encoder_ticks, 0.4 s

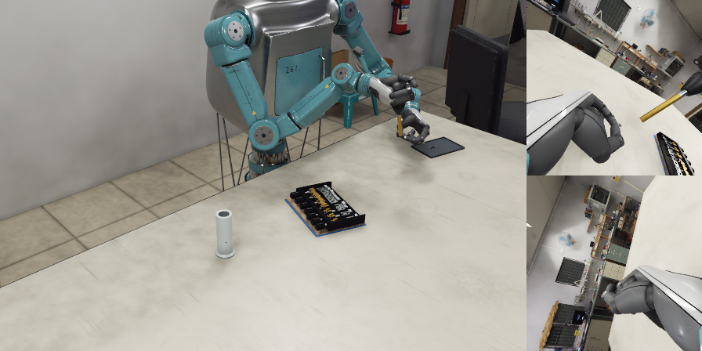R joints 32 -3 -43 114 -40 -60 157, 571 16 318, 74 61 27, 67 -64 -38, 0, tips 36 63 103, 20 35 72, 5 34 71. L joints 16 38 -28 112 55 -28 66, 493 93 107, 10 -95 -30, -98 -15 14, 0, tips 18 -41 105, 19 -53 107, 7 -46 62. Torso joints 261. Base. Camera 1350 -1232 823, -65 58 -48, 67 75 0
2409,2014,1560,3348,1588,1365,3834,0,36,63,103,20,35,72,5,34,71,2228,2478,1725,3326,2673,1735,2802,0,18,-41,105,19,-53,107,7,-46,62,261,0,0,2048

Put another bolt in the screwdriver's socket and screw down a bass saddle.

2432,2004,1534,3320,1591,1352,3874,0,34,65,101,22,44,57,5,44,58,2244,2471,1720,3332,2684,1723,2808,0,19,-47,102,20,-47,103,7,-46,62,261,0,0,2048
